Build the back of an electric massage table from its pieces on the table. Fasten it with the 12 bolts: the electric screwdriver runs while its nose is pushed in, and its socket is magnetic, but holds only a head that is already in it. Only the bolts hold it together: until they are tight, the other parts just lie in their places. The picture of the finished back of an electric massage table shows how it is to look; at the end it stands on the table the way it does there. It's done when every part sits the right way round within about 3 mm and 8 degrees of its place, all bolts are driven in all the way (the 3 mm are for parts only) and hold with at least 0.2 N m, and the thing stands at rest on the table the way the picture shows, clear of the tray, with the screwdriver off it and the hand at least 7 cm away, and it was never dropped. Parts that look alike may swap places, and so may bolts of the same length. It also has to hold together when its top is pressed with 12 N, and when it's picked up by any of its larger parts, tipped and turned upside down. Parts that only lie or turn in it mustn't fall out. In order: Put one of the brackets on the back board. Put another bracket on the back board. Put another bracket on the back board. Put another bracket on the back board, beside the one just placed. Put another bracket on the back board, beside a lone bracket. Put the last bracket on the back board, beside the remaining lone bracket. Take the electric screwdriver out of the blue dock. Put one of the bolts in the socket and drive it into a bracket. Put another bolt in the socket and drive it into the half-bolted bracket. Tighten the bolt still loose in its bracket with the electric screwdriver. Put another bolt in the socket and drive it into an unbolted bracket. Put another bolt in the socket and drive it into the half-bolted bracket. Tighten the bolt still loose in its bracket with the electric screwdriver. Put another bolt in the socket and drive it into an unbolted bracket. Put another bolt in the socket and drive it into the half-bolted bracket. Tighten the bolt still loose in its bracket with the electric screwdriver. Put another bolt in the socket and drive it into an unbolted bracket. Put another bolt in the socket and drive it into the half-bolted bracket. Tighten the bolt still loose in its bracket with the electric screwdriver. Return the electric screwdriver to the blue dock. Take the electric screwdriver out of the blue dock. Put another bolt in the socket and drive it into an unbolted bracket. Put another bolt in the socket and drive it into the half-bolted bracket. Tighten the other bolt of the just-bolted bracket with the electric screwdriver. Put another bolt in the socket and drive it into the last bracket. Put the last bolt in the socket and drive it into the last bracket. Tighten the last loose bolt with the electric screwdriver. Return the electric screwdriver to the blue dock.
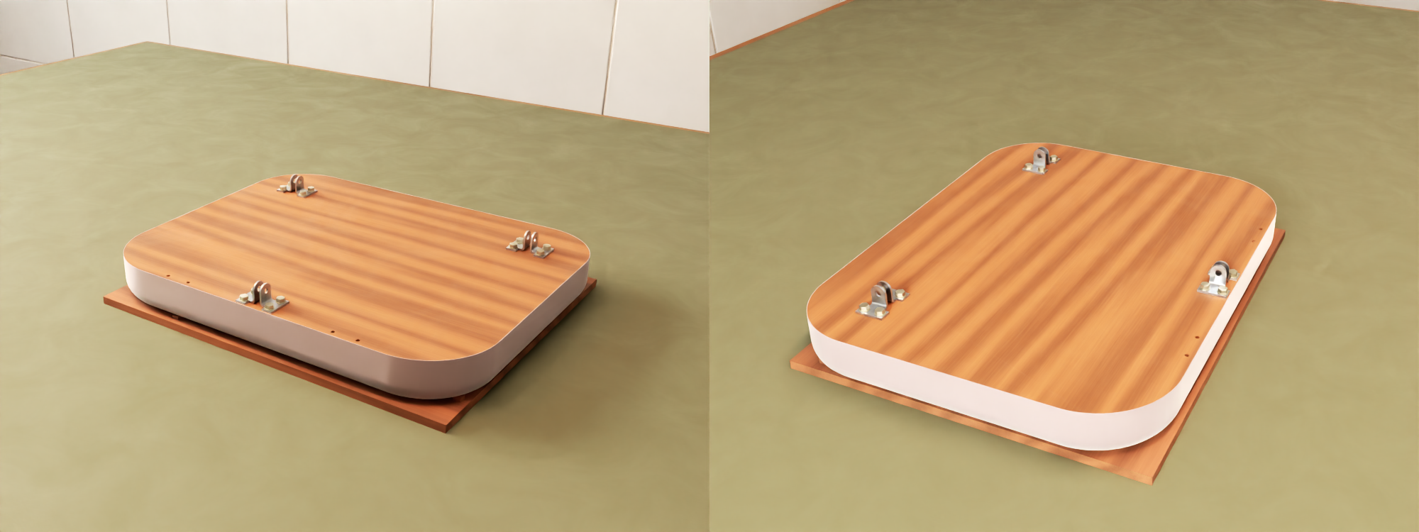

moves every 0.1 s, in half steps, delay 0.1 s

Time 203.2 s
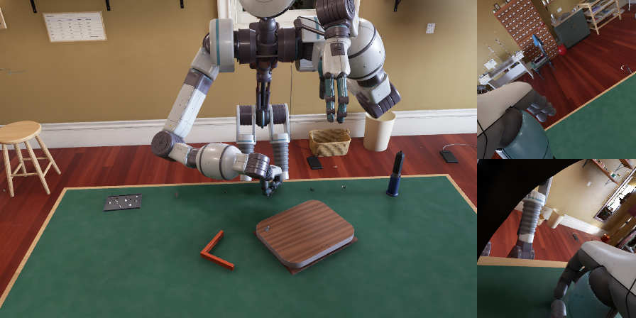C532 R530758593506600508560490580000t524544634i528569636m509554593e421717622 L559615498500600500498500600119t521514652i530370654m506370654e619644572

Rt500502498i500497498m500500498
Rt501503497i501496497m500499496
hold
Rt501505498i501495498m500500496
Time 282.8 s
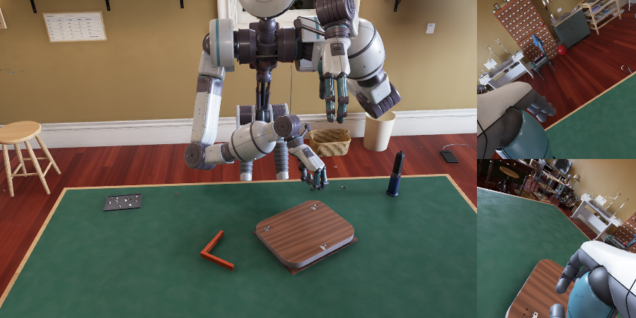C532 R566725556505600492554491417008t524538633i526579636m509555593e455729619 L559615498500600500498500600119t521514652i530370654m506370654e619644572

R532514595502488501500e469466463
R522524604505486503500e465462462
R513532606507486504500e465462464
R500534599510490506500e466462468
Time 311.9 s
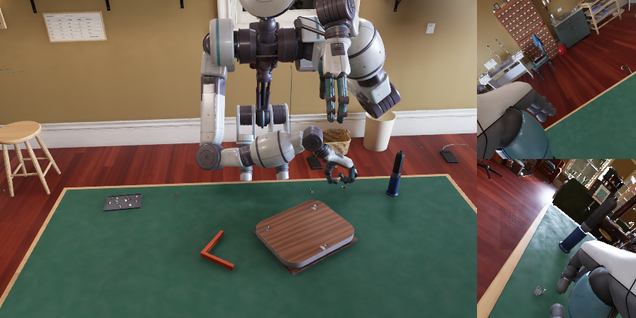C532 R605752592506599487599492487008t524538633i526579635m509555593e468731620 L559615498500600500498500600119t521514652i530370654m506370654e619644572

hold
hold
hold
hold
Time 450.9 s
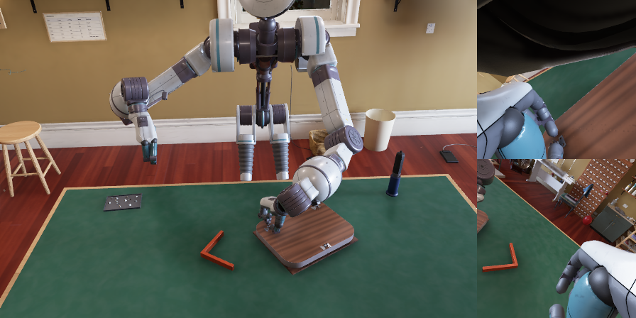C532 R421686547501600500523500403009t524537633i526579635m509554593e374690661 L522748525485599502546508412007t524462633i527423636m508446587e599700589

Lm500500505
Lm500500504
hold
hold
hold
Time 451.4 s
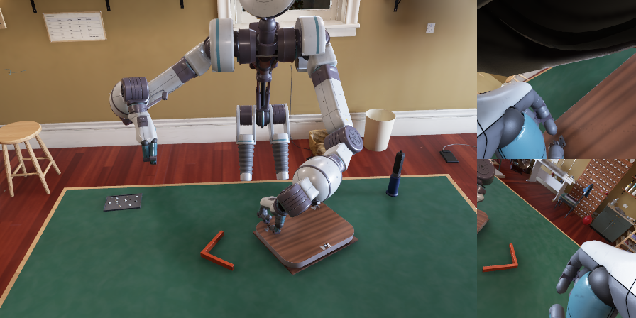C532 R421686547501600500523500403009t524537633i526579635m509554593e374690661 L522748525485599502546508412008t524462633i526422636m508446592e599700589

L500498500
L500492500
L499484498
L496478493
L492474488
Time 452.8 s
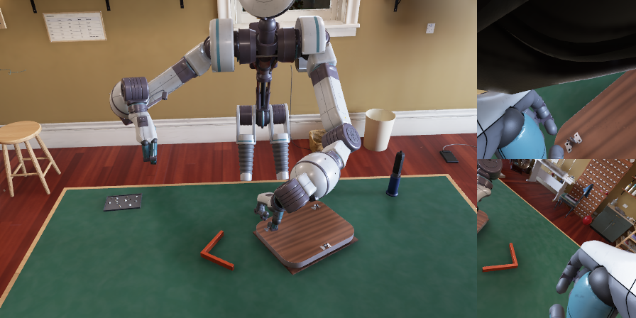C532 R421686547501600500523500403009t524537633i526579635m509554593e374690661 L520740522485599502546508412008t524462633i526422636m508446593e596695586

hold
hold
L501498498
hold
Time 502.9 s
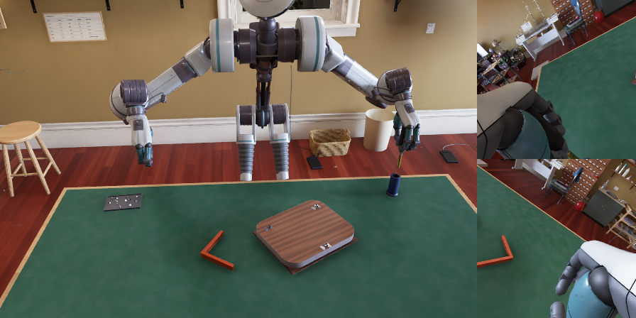C532 R416691550503600506506506400002t524541632i527575634m509554590e374691663 L656701587501600496471504596023t521464653i534420655m509420655e673702712

R437570534518560497500t500502500i500498500m500500496
R435576534516564500500t500502500m500500496
R435580536513564503500t500502500i500498500m500500496
R440580537509564504500t500498502i500503502m500501507
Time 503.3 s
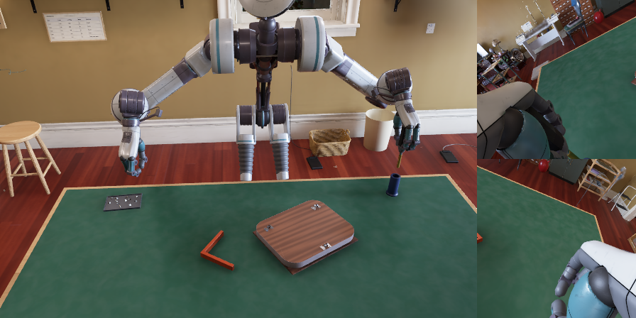C532 R402708558512598515460519410000t524544631i527572633m509554585e377697674 L656701587501600496471504596023t521464653i534420655m510420655e673702712

R442582539506562507500
R442584539505562509500 Lt502473491
R440586539501560512500
R441586541497560513500
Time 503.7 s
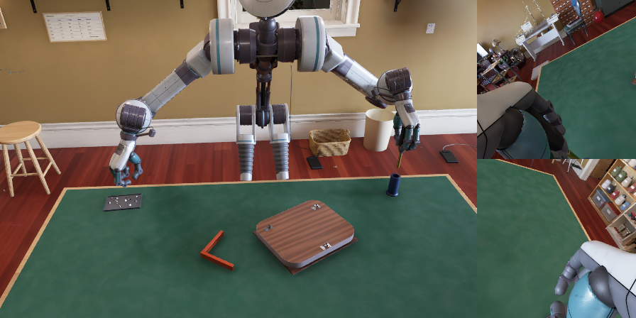C532 R392722565515598513429520433002t524542633i527575635m509555593e381703681 L656701587501600496471504596023t521464653i534420655m510420655e673702712

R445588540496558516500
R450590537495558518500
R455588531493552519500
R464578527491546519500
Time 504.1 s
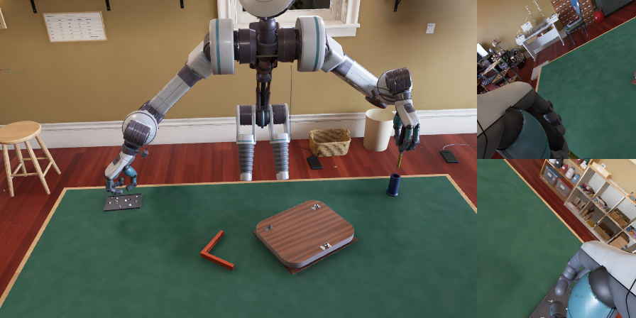C532 R381740572509599505406510467002t524542633i527575635m509555593e389712690 L656701587501600496471504596023t521464653i534420655m510420655e673702712

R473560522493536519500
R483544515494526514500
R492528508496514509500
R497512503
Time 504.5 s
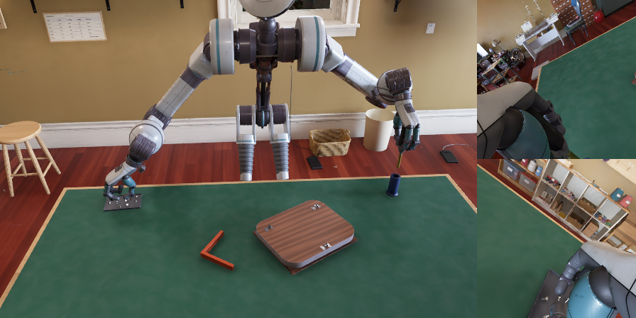C532 R375752576499600498401499490003t524542633i527575635m509555593e397720694 L656701587501600496471504596023t521464653i534420655m510420655e673702712

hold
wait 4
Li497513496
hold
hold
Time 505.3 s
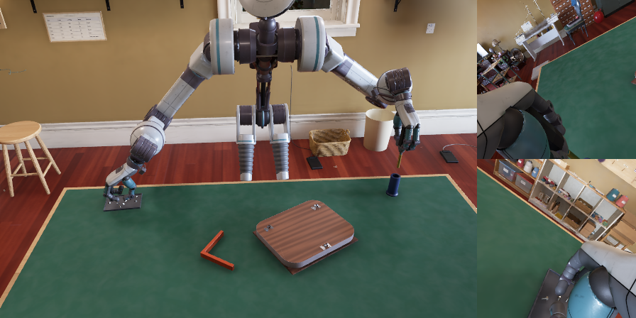C532 R375753576498600498401498490003t524542633i527575635m509555593e397720694 L656701587501600496471504596023t521464653i534420655m510420655e673702712

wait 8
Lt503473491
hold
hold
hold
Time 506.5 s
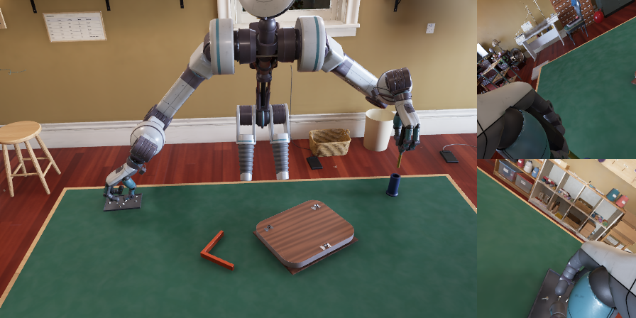C532 R375753576498600498401498490003t524542633i527575635m509555593e397720694 L656701587501600496471504596023t522464653i534420655m510420655e673702712

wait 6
Lt502473491
hold
hold
hold
hold
hold
R499502498500502500500
R497504497
R494508493500502500500
R493514489498502501500
R492518488498504501500
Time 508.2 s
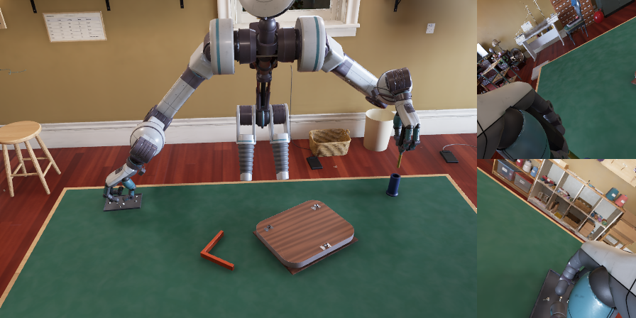C532 R374753576498600498400498491003t524542633i527575635m509555593e397720693 L656701587501600496471504596023t522464653i534420655m510420655e673702712

R492522488
R493522491500502500500
R496520495
R498514499
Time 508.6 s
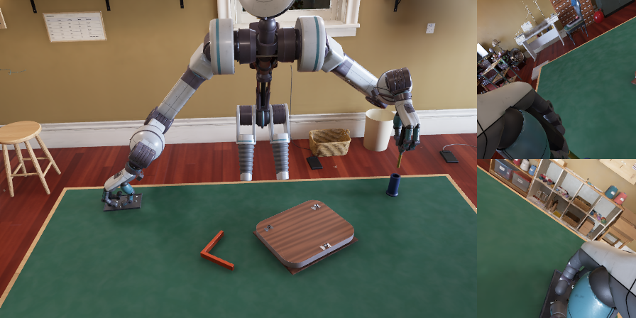C532 R373758573498600498400498493003t524542633i527575635m509555593e399722691 L656701587501600496471504596023t522464653i534420655m510420655e673702712

R500508500t500501500i500499500
R501506502t500505500i500496500
hold
R500506500t500504500i500496500
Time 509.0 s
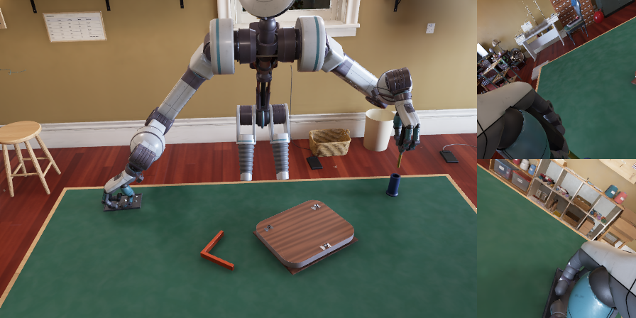C532 R373759573498600498400498493000t524544633i527573635m509555593e399722691 L656701587501600496471504596023t522464653i534420655m510420655e673702712

Rt500503501i500496501
Ri500496501
Rt500498500i500501500
Rt500500499i500499499m500500499
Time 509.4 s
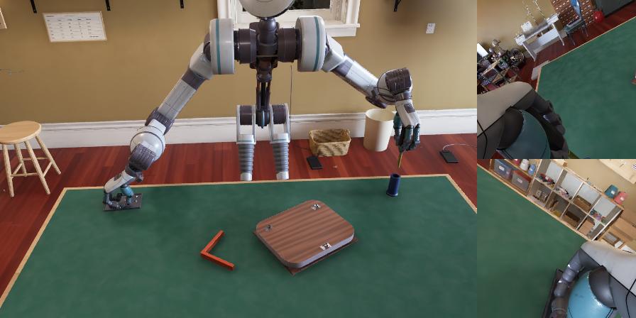C532 R373759573498600498400498493000t524548634i527569635m509555593e399722691 L656701587501600496471504596023t522464653i534420655m510420655e673702712

Rt500502498i500498498m500499496
Rt501503499i501497499
Rm500500496
Rm500500496
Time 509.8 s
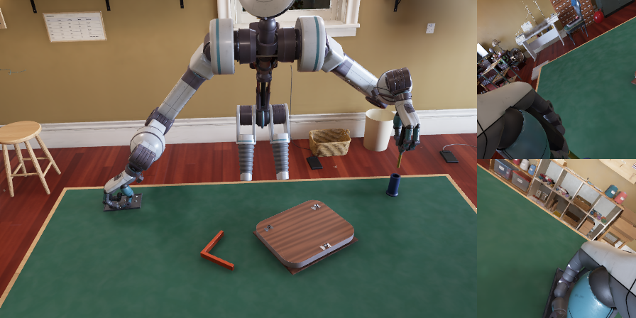C532 R373759573498600498400498493000t524548632i527569634m509554590e399722691 L656701587501600496471504596023t522464653i534420655m510420655e673702712

Rt500503499i500497499m500500496
Rm500500496 Lt501473490
Rm500500496e632594474
Rm500500496
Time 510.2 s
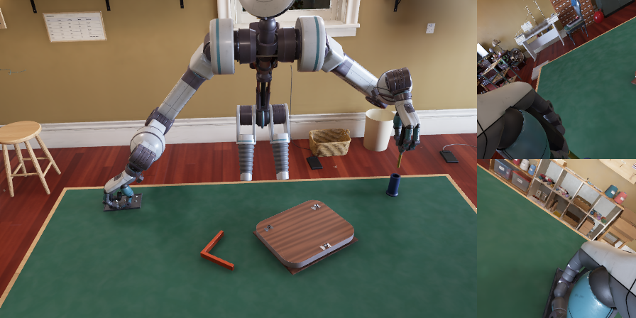C532 R372759573498600498400497493000t525548632i527569634m509554584e404726690 L656701587501600496471504596023t522464653i534420655m510420655e673702712

Ri501496498m500500496
Rm500501497
hold
Rm500501499
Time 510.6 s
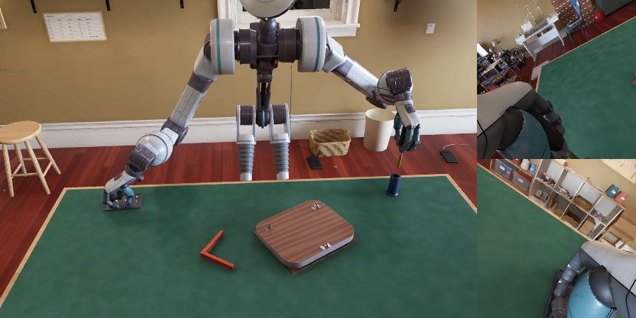C532 R373759573498600498400498493000t524548632i528569634m509555579e416734688 L656701587501600496471504596023t521464653i534420655m510420655e673702712

hold
hold
hold
hold
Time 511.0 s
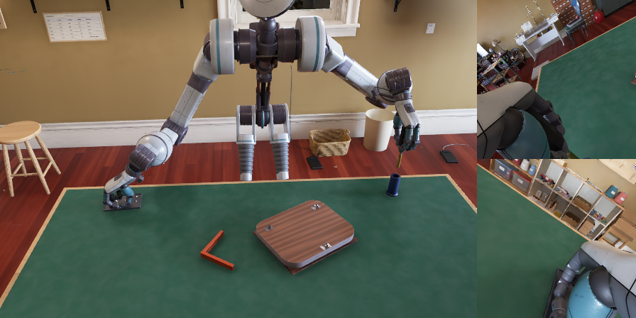C532 R373759573498600498400497493000t524548632i528568634m509556579e416734688 L656701587501600496471504596023t521464653i534420655m510420655e673702712

hold
hold
R498500501 Lt502473491
R500494500
R502482499502494499500
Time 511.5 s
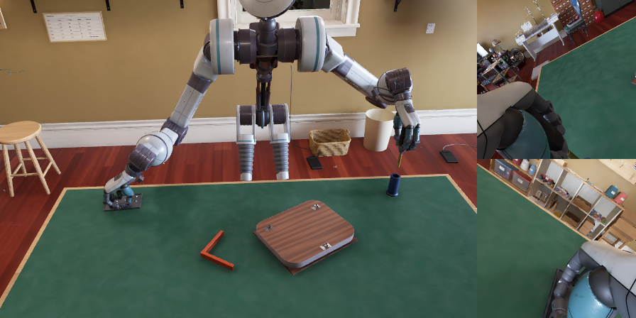C532 R373759573498600498400498493000t524548632i528568634m509556579e416734688 L656701587501600496471504596023t521464653i534420655m510420655e673702712

R508474498501486498500
R515474496501474498500
R525478493501466498500
R528482490503460497500
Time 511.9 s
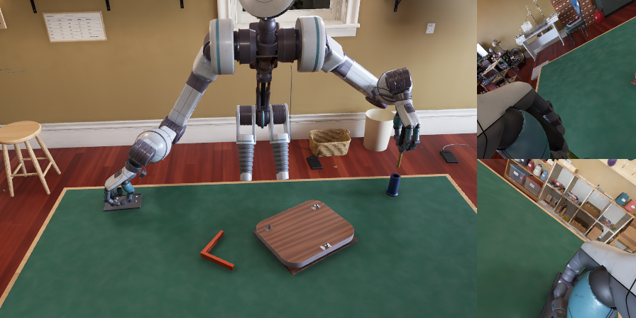C532 R375755572499600499402499480000t524548632i528568635m509556579e413732689 L656701587501600496471504596023t521464653i534420655m510420655e673702712

R532488489503460497500
R532492489501460498500
R535494490501460498500 Lm498515493
R537496490501458498500
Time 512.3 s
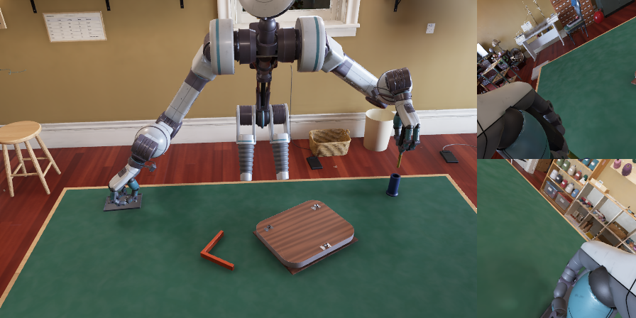C532 R383752570500600501413501450000t524548632i528568635m509556579e407728694 L656701587501600496471504596023t521464653i534420655m509420654e673702712

R536496488501458498500
R538500487501458496500
R538500487499460496500
R539502489499460498500
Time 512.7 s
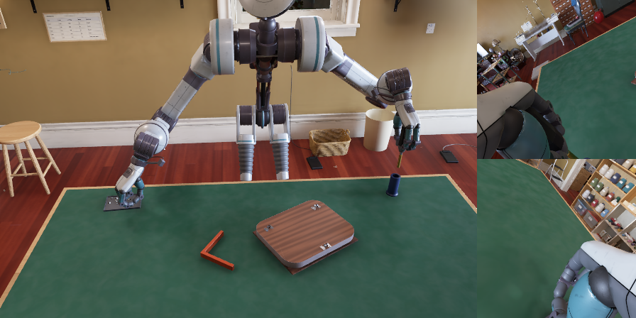C532 R390752567501600502431502427000t524548632i528568635m509556579e402723698 L656701587501600496471504596023t521464653i533420655m508421654e673702712

R539504489498460499500
R538504487497458497500
R539506489497458497500
R539510489495460497500
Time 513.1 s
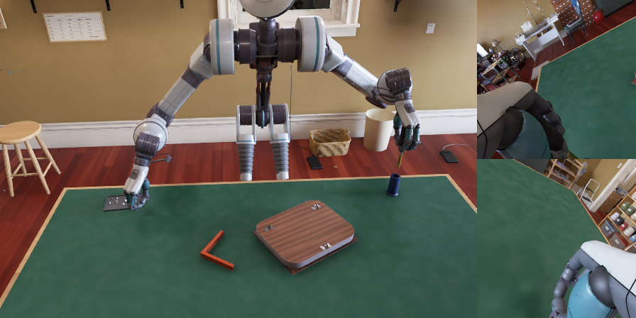C532 R398752565500600502455502411000t524548632i528568635m509556579e397719700 L656701587501600496471504596023t521464653i533420655m508421654e673702712

R539514489493460498500
R535518490493460498500
R529520492495464497500
R523524494495472497500 Lt501473491
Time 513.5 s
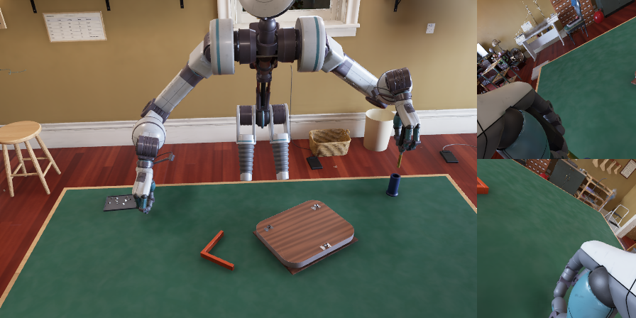C532 R405755563501600499478499402000t524548632i528568635m509556579e394715702 L656701587501600496471504596023t521464653i533420655m508421654e673702712

R515524496495478497500t500502500i500497499
R508518498t500501500i500499500
R502510499t500499500i500501500
hold
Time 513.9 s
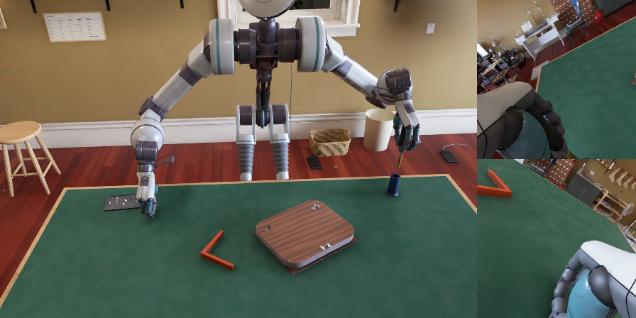C532 R408759562502600497490497401000t524548633i527568635m509556579e391712703 L656701587501600496471504596023t521464653i533420655m508421654e673702712

R500500500500498500500t500499500i500501500
R498494501499496498500t500498500i500502500
R498492501501496498500t500495500i499505500m500499505
R496488501502492493500m500500507
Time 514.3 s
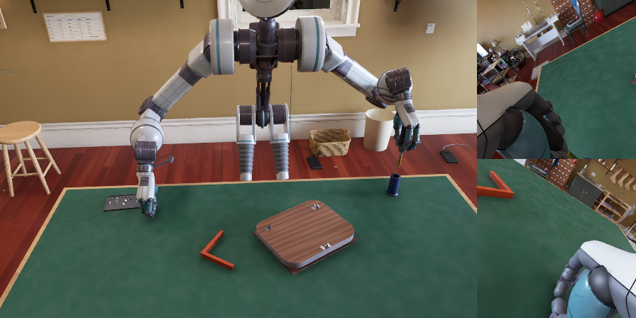C532 R408759562503600497492497400000t524546633i528570635m509556579e391712703 L656701587501600496471504596023t521464653i533420655m508421654e673702712

R494486500502488491500m500500507
R490484501503482487500t500499501m499500507
R488486503504480484500t500499501m499499506
R486488502506478484500m500500503
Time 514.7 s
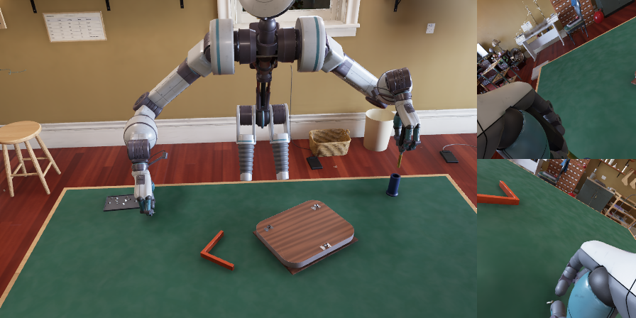C532 R407755562511599500503499400002t524542633i527574635m508555590e383704702 L656701587501600496471504596023t521464653i533420655m508421654e673702712

R486490502506478484500m500500503
R486490502506480486500
R486492504505484488500
R490496503504490491500m500500501
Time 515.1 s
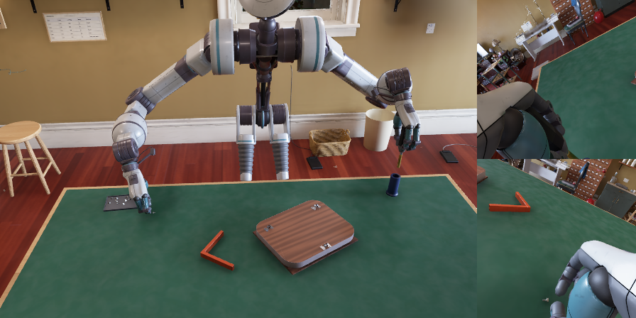C532 R404754563520598506517502402002t524542634i527574635m508554592e378698698 L656701587501600496471504596023t521464653i533420655m508421654e673702712

R494498500502494493500
hold
hold
hold
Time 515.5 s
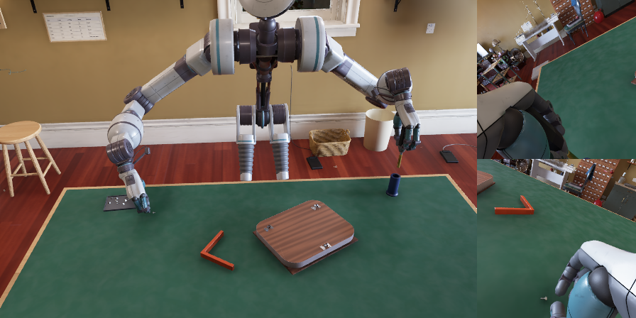C532 R404753563522597507520503402002t524542634i527574635m508554593e377697697 L656701587501600496471504596023t521464653i533420655m508421654e673702712

Lt501473491
Re538552502
hold
R502502501
hold
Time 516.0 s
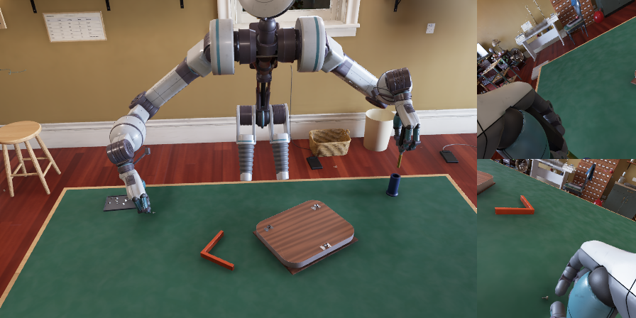C532 R404753563523597507520502402002t524542634i527574635m508554593e382703697 L656701587501600496471504596023t521464653i533420655m508421654e673702712

hold
hold
Lm500514494
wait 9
R502500499500498500500
R504502499500496500500
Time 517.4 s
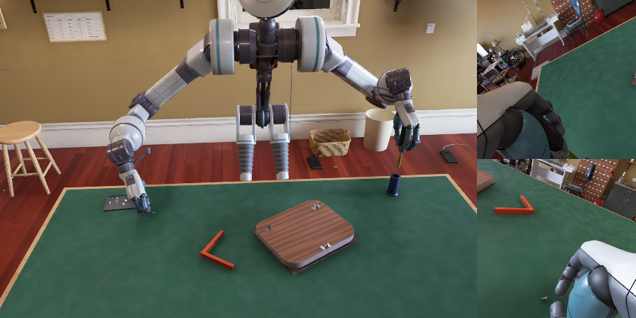C532 R404753563522597507520503402002t524542634i527574635m508554593e382703697 L656701587501600496471504596023t521464653i533420655m509420654e673702712

R510504497500492500500
R514508498500488500500
R516512498500486500500
R518514497500484500500
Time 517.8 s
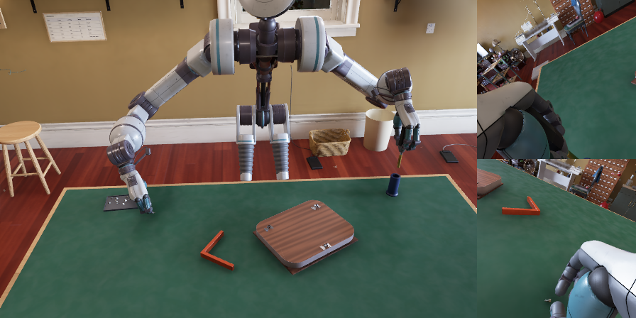C532 R406754563522597509527503404002t524542634i527574635m508554593e382703696 L656701587501600496471504596023t521464653i533420655m509420654e673702712

R517516495498482501500
R516518498498484501500
R510518499500488500500
R504514499500492500500
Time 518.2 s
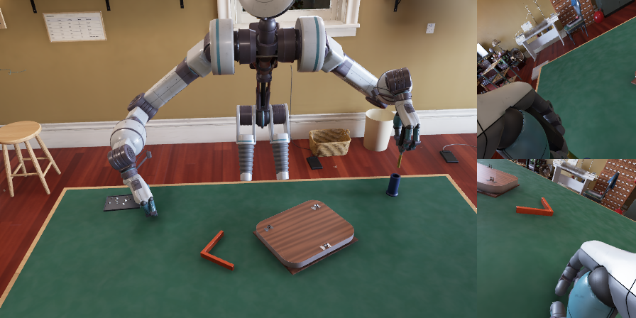C532 R410758562520597511538502408002t524542634i527574635m508554593e382704692 L656701587501600496471504596023t521464653i533420655m509420654e673702712

R500510500
R501508502
hold
R500502500
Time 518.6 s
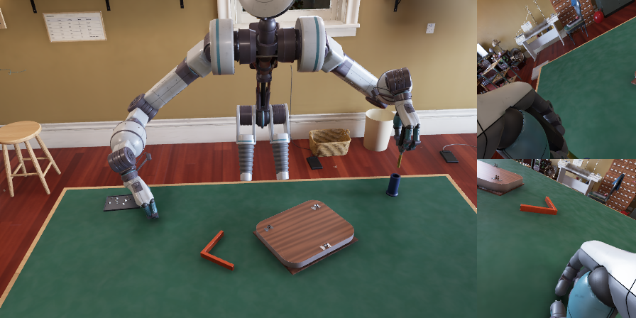C532 R410760562520597511539502408002t524542633i527574635m508554593e382704692 L656701587501600496471504596023t521464653i533420655m509420654e673702712

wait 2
Re485478498
hold
Rt500503500i500497500
Rt500505500i500496501
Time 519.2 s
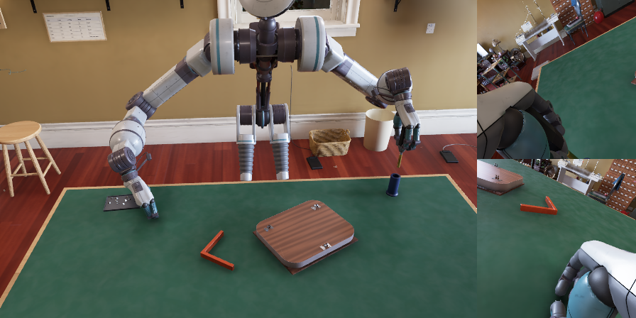C532 R410760562520597511540502408002t524542633i527574635m508554593e380701691 L656701587501600496471504596023t521464653i533420655m509420654e673702712

Ri501496500
Rt500503500i501495500
Rt500503500i501495500
Rt500503500i500495500
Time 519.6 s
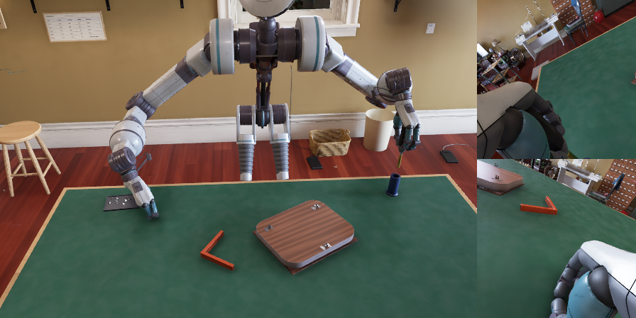C532 R410760562520597511539502408000t524547633i528569635m508554593e380701691 L656701587501600496471504596023t521464653i533420655m509420654e673702712

Rt500503500
Rt500499500i500499500
Rt500500499i500498499m500500499
Rt500502499i500497498m500500496
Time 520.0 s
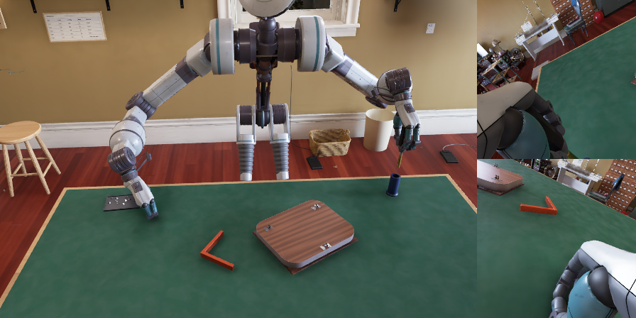C532 R410760562520597511539502408000t524548633i528566636m508554593e380701691 L656701587501600496471504596023t521464653i533420655m509420654e673702712

hold
Ri500498499m500500496
R500498500m500500496
R500494500m500500496
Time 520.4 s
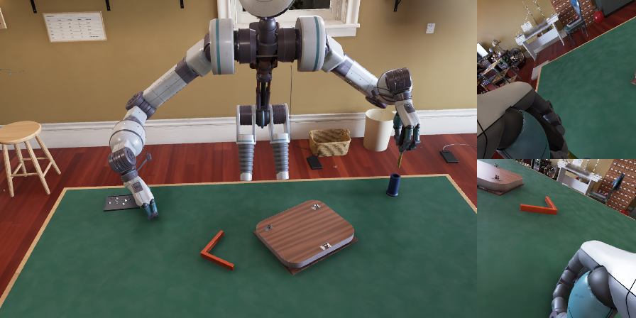C532 R410760562520597511539502408000t524549633i528565635m509554588e380701691 L656701587501600496471504596023t521464653i533420655m509420654e673702712

R500490500t500503499i500497499m500500496 Lt501473491
R500486500
R500486500
R500488500
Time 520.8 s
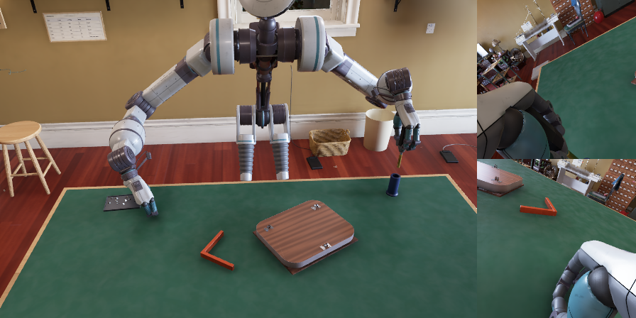C532 R410758562520597511539502408000t524549633i528564635m509555584e379700692 L656701587501600496471504596023t521464653i533420655m509420654e673702712

R500492500
hold
hold
hold
